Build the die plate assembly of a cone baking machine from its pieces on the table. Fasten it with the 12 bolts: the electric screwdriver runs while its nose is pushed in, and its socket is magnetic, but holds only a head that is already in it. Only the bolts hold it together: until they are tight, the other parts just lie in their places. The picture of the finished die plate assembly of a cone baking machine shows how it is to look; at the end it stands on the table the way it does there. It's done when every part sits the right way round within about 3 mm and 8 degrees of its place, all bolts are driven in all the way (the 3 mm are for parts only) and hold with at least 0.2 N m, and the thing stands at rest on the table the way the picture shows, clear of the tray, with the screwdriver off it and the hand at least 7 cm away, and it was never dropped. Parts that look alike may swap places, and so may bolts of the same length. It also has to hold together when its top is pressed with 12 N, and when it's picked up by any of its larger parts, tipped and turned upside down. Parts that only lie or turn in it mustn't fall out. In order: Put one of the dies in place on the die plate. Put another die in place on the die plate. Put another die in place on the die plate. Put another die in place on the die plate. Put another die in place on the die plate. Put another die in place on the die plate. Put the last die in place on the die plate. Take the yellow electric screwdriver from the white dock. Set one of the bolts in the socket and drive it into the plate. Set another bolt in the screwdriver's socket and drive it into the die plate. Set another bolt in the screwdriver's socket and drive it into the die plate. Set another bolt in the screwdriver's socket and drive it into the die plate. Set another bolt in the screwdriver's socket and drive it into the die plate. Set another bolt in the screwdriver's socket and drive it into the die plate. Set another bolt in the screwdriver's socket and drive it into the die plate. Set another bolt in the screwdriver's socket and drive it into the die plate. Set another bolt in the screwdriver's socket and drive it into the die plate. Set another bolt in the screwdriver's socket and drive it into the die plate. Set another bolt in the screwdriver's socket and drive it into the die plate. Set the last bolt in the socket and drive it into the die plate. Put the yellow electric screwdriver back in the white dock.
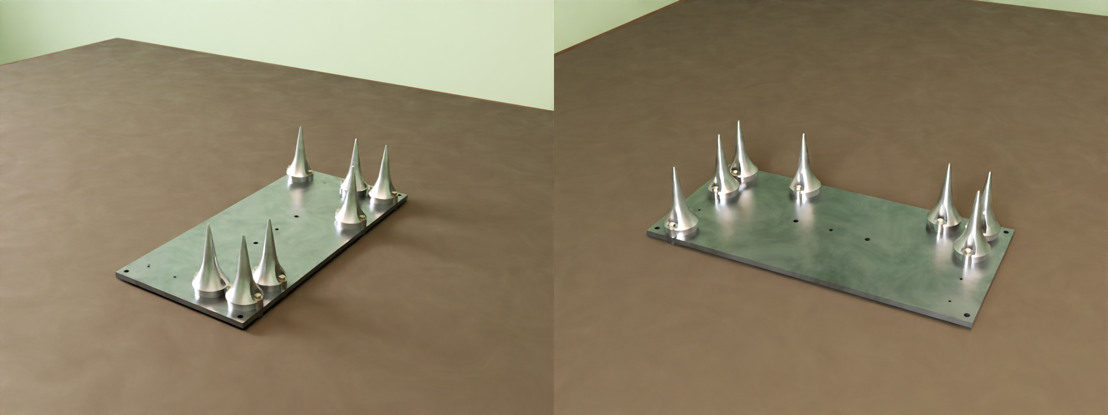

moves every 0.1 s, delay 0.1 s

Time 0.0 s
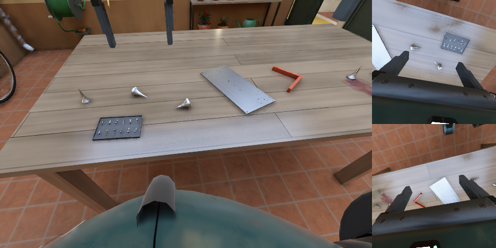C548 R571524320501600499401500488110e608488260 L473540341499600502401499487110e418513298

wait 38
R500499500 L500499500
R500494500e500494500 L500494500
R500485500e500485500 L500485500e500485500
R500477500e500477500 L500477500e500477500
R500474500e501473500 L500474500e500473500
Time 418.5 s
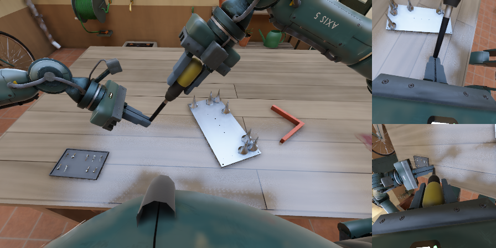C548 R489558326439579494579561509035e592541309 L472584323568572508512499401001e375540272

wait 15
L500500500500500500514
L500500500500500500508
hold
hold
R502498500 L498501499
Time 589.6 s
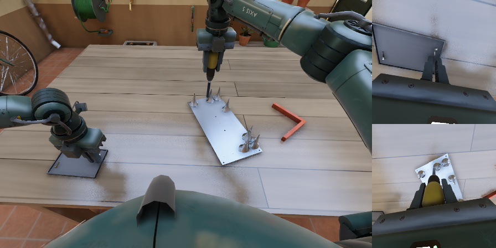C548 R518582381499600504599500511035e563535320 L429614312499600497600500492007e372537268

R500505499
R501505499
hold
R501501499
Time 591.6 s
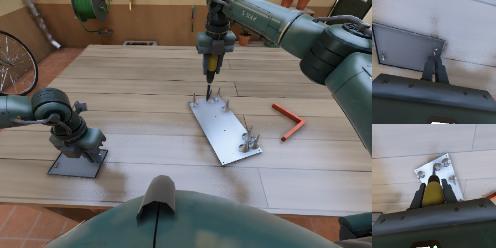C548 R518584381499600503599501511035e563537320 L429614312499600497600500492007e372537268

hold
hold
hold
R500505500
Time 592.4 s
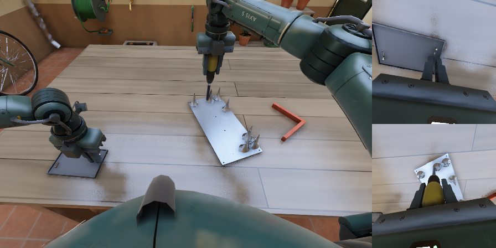C548 R518584381499600503599501511035e563537320 L429614312499600497600500492007e372537268

hold
L500501502
L499502503
L499502504
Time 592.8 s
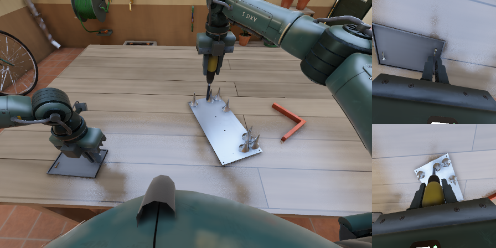C548 R518584381499600503599501511035e564537320 L429614313499600497600500491007e372537268

R500505500 L499503504
L499504505
L499505505
R501505501 L499504504
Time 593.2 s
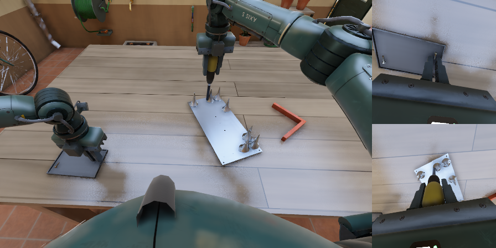C548 R518585381499600503599501511035e564537320 L428615314500600497600500492007e373537269

L499504502
L500503501
R500505500 L500503500
hold
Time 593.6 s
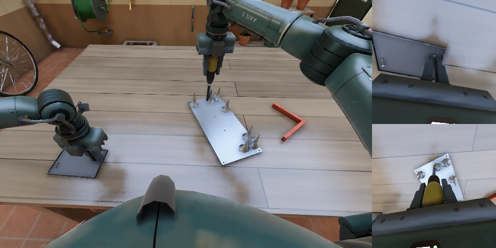C548 R518585381499600503599501511035e564537320 L428617315500600497600500492007e373538270

L500501500
hold
hold
hold
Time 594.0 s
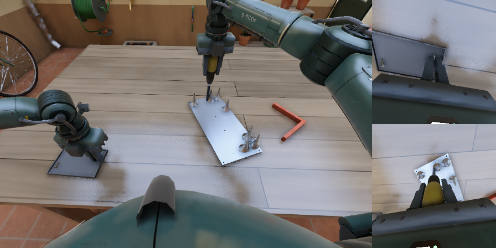C548 R518585381499600503599501511035e564537320 L428617315499600497600500492007e373538270

R501505500
hold
hold
L500501501500500500497
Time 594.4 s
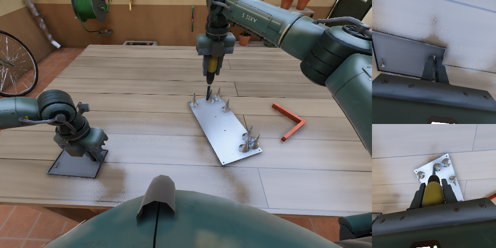C548 R518585381499600503599501511035e564537320 L428617315499600497600500492007e373538270

R500505501
hold
L500501500500500500497
hold
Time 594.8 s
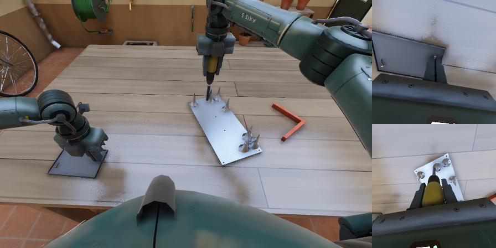C548 R518585381499600503599501511035e563537320 L428617315500600498600500491001e373538270

R501505500
hold
R500505500500500499500
hold
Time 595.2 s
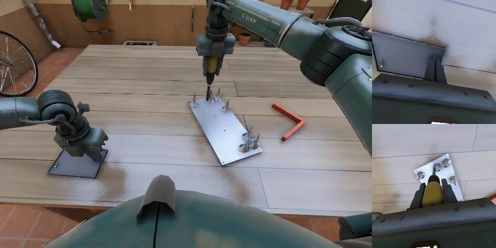C548 R518585381499600503599501512035e564537320 L428617315500600498600500492001e373538270

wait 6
R501505500
hold
hold
hold
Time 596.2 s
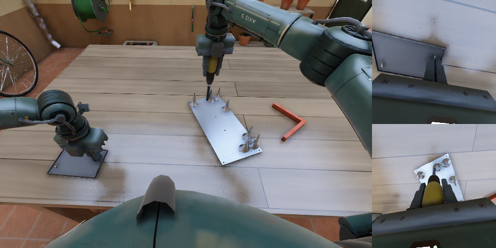C548 R518586381499600504599500511035e564537320 L428617315500600498600500492002e373538270

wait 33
R501501501 L501498500500501499500
R501497501 L502494501
R501489501 L505489502501505497500
R501479500 L509486502501510495500
R500467498 L515483503502516491500
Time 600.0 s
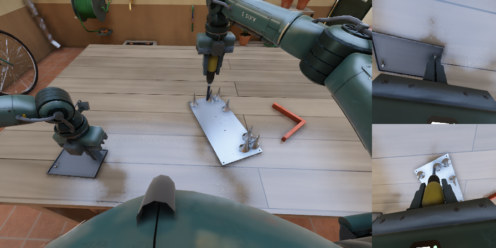C548 R518584381499600503599501511035e563537319 L429615315502600498599498488002e373537269

R498463496500500501500 L521482505504521488500
R494466490499499504500 L526482506506525486500
R491470483499499506500 L528482505507527484500e498499497
R487478472499500509500 L529482505509528484500
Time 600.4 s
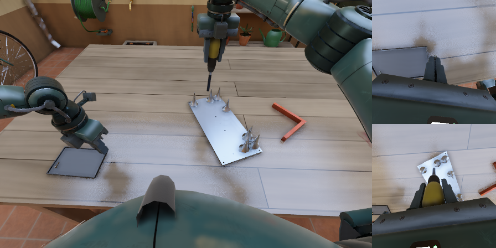C548 R516569378496600502599504512035e565529318 L439607317520598501588483455002e372537267

R483485463498500513500 L529482506511527484500
R480491455497500515500 L529483506513527485500
R477489452497500516500 L529481508515526485500
R475490451497500517500 L529482507516525485500
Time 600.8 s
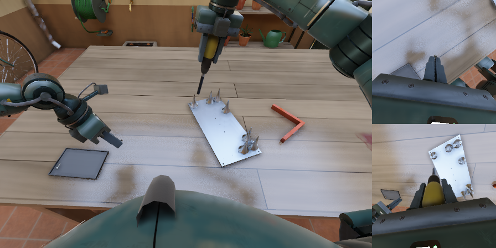C548 R509564362478598500597522512035e578534316 L451601319542591504558476422002e371540267

R473492451497500518500 L529482506517524485500
R474494451496500517500 L528481506517522486500
R476493450496499517500 L526481505517519488500
R478493454497499516500 L523482504513514491500
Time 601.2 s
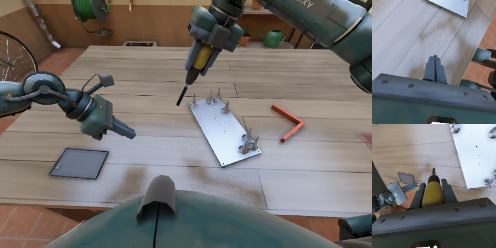C548 R498560342455589497589545510035e587540312 L462593322562579507525489404002e372544268

R481494460498500514500 L519484503509509494500
R485495471498500510500 L513488502505505496500
R490496482498500507500 L508492500
R494498491 L504496500
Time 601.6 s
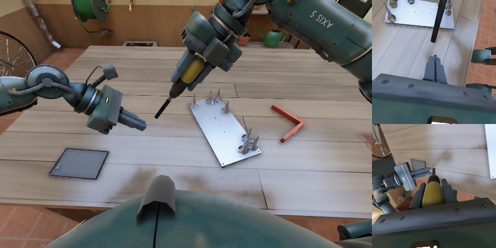C548 R491558328441581495580559509035e591544310 L469587323568573508513498401002e373545270

L501498500501500500500
R500499499
hold
L500500500
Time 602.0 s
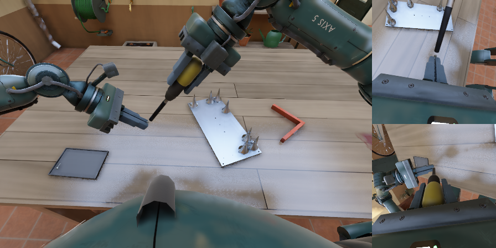C548 R490558326439579494579561509035e591545310 L470586323569572508512499401002e374545270

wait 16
L501499500
L502499500
L503498500
L503497500
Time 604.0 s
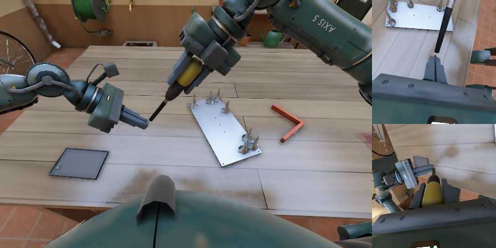C548 R490558326439579494579561509035e591545310 L470586323569572508512499401002e374545271

L503496500
L503496500
L504496500
L504496500
